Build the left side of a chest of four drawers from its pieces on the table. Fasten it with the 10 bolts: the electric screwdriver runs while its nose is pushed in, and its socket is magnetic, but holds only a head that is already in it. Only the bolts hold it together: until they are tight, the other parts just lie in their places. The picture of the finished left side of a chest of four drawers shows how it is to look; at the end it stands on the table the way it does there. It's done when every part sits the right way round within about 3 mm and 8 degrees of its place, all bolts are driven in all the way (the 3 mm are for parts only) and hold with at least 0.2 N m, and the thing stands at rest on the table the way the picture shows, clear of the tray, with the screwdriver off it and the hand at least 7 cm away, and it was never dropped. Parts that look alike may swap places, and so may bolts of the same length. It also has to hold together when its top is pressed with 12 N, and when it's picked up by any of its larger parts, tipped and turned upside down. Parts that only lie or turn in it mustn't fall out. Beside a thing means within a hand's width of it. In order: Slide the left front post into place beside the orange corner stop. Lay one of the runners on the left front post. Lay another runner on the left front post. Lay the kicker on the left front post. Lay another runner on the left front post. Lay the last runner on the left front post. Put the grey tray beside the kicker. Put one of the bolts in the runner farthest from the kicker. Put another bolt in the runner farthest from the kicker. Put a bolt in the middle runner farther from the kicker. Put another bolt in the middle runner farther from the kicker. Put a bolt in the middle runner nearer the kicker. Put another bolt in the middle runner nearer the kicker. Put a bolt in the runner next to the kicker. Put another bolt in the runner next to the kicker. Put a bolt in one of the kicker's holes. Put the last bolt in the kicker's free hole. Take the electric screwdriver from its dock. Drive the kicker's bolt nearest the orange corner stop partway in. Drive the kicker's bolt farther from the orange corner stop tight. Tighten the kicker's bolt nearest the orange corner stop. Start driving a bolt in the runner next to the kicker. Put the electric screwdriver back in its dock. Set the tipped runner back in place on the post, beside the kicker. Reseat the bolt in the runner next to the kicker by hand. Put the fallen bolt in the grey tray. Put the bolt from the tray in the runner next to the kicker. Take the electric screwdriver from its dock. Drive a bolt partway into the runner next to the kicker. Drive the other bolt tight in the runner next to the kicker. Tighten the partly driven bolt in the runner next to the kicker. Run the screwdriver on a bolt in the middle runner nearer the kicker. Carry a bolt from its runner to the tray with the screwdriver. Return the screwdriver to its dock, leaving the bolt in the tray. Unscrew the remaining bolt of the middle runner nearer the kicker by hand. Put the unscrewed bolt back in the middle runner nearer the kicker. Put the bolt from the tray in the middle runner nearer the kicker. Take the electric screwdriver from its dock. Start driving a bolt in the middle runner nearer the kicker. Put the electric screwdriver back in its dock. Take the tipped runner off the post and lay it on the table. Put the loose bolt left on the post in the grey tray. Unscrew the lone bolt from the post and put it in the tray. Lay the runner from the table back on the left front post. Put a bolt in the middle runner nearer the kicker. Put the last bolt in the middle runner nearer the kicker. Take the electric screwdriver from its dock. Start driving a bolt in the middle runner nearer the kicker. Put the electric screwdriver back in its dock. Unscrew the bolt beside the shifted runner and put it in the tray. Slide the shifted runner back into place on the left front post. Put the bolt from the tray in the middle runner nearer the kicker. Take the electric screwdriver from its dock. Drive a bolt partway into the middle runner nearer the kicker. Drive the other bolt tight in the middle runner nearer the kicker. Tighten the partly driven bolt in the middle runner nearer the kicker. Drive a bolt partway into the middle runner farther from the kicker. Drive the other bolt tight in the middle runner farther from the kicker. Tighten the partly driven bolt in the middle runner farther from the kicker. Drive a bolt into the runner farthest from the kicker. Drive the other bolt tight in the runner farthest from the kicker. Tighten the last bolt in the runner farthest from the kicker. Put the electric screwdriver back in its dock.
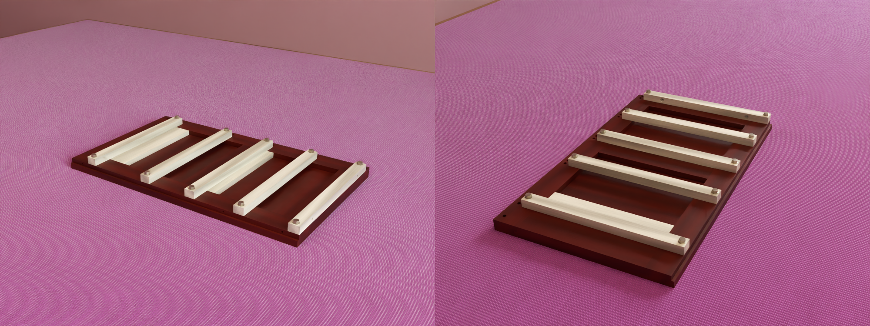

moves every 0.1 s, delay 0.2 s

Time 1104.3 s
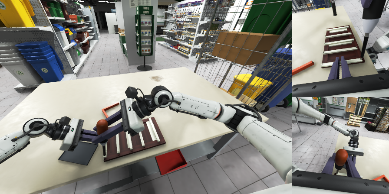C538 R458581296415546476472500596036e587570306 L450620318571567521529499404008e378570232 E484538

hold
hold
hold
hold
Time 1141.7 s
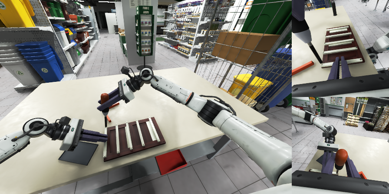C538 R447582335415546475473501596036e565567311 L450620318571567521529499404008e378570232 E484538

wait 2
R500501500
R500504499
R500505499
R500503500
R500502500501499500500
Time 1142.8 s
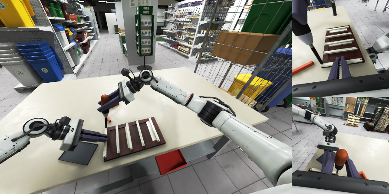C538 R447583335415546475472500596036e565568311 L450620318571567521529499404008e378570232 E484538

R498502499
R497502498
R495502499501500499500
R494501499500500498500
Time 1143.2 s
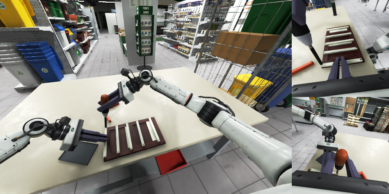C538 R446583335414545475472500596036e564568311 L450620318571567521529499404008e378570232 E484538

R494501499500500497500
R494501498501500497500
R494502498501500497500
R494502498501500497500
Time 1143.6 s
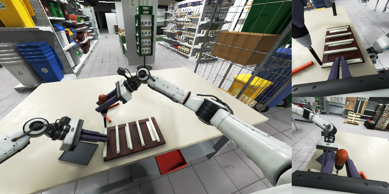C538 R444583335416549475472500596036e562567312 L450620318571567521529499404008e378570232 E484538

R493501499501500497500
R494501499501500497500
R494502499501500497500
R494502499501500497500
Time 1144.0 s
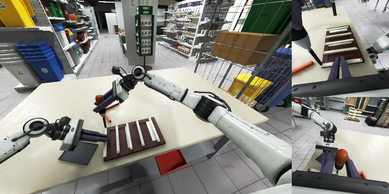C538 R442583334419554476472500596036e559564313 L450620318571567521529499404008e378570232 E484538

R494502499501500497500
R495502499501500497500
R495502499501500497500
R494502498501500497500
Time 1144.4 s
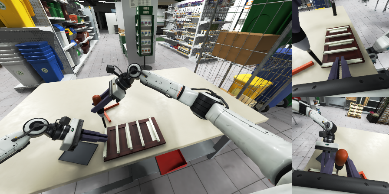C538 R440584334422559477472501596036e556561314 L450620318571567521529499404008e378570232 E484538

R494502499501500496500
R495503499501500496500
R497504500
R499505500
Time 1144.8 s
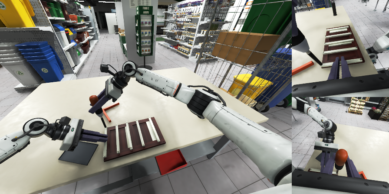C538 R437584333426564478472501596036e552558314 L450620318571567521529499404008e378570232 E484538

R500506500
R500507500
hold
R500506501
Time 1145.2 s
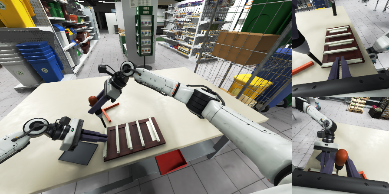C538 R437585333427564478472500596036e551557314 L450620318571567521529499404008e378570232 E484538

hold
hold
hold
R500505501
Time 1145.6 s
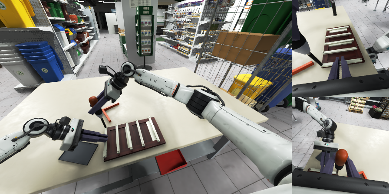C538 R437585333427564478472500596036e551557314 L450620318571567521529499404008e378570232 E484538

hold
hold
R500505500
hold
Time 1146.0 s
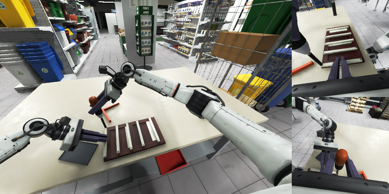C538 R437585333427564478472501596036e551557314 L450620318571567521529499404008e378570232 E484538

hold
R500505501
hold
hold
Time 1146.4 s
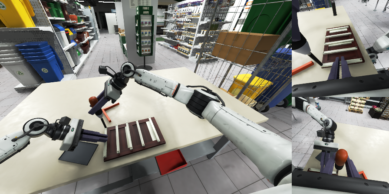C538 R437585333427564478472500596036e551558314 L450620318571567521529499404008e378570232 E484538

R500505500
hold
hold
hold
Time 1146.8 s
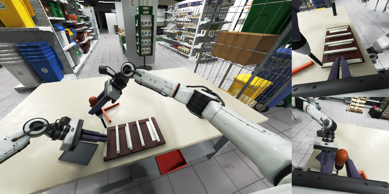C538 R437586333427564478472500596036e551558314 L450620318571567521529499404008e378570232 E484538

hold
hold
hold
hold
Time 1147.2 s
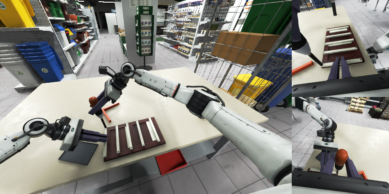C538 R437586333427564478472500596036e551558314 L450620318571567521529499404008e378570232 E484538

hold
hold
hold
hold
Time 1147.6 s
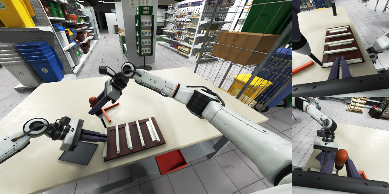C538 R437586333427564478472500596036e551558314 L450620318571567521529499404008e378570232 E484538

hold
hold
hold
hold
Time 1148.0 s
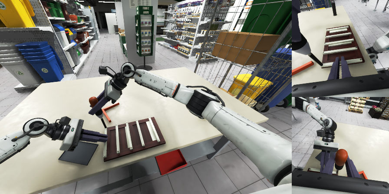C538 R437586333427564478472500596036e551558314 L450620318571567521529499404008e378570232 E484538

hold
hold
hold
hold
hold
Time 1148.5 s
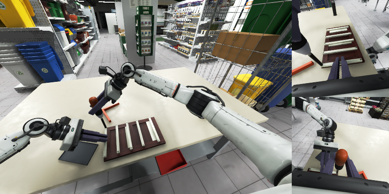C538 R437586333427564478472500596036e551558314 L450620318571567521529499404008e378570232 E484538

hold
hold
hold
hold
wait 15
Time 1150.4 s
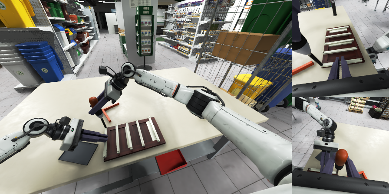C538 R437586333427564478472500596036e551558314 L450620318571567521529499404008e378570232 E484538

hold
hold
hold
hold
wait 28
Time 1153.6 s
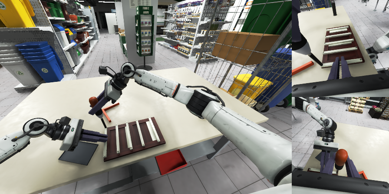C538 R437586333427564478472500596036e551558314 L450620318571567521529499404008e378570232 E484538

hold
hold
hold
hold
hold
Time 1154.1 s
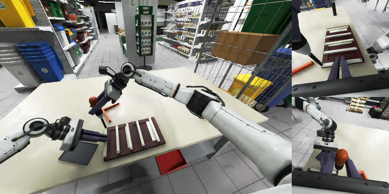C538 R437586333427564478472500596036e551558314 L450620318571567521529499404008e378570232 E484538

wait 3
R500503500
R500500500
R500498501
R500498501
R500496500
R500494500
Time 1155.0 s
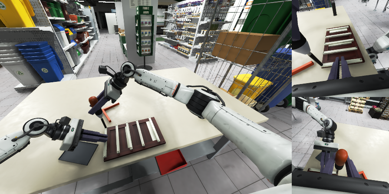C538 R437585333427564478472500596036e551557314 L450620318571567521529499404008e378570232 E484538

R500490500
R500487500
R500488500
R500487500
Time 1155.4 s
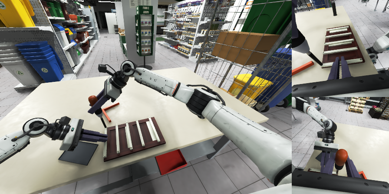C538 R437583332427564478472501596036e551556314 L450620318571567521529499404008e378569232 E484538

R505487501500500501500 L500498499
R512491503499500503500 L500490499
R524495507498500507500 L506484502
R537498511497500510500 L515484504
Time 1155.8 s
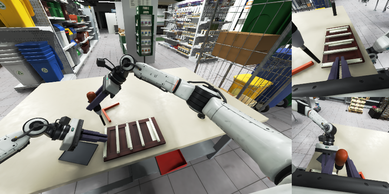C538 R438578333427564478472500596036e552554315 L450620317571567520529499404008e378569232 E484538

R545500513497500511500 L525491507
R545500512497500511500 L533500509
R533503508497499508500 L530507508
R517507504498499505500 L518510505
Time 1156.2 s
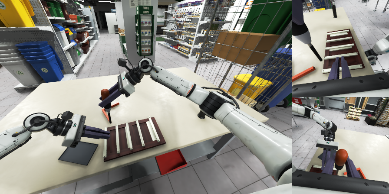C538 R452577337419553477473500596036e567561313 L456614319571568520529499404008e379568235 E484538

R505507501 L507511502
R501504500 L503511501
R500502500 L501509500
R500502500 L499505500
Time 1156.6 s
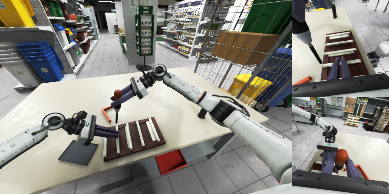C538 R461580339414545475472500596036e576567310 L465618321571568520529498404008e383571240 E484538

L499503500
hold
L500504499
hold
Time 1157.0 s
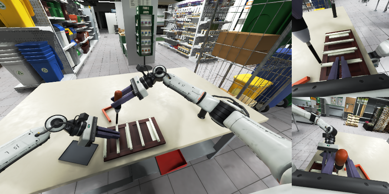C538 R462581339415545475472500596036e575567310 L465620322571567521529499404008e383572240 E484538

hold
R500500500
hold
hold
R500499500
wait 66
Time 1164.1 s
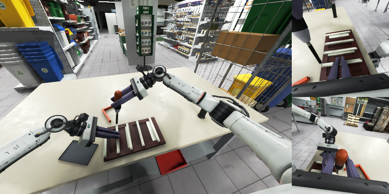C538 R461581339415546475472500596036e575568310 L466620322571567521529499404008e383572240 E484538

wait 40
R500501500
R500503500
R500505500
R500504500
R500502500
R500501500
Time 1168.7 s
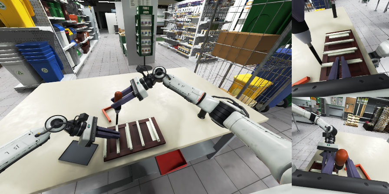C538 R461582339415546475472500596036e576568310 L466620322571567521529499404008e383572240 E484538

R499501501
R499501502
R498501502
R498502500
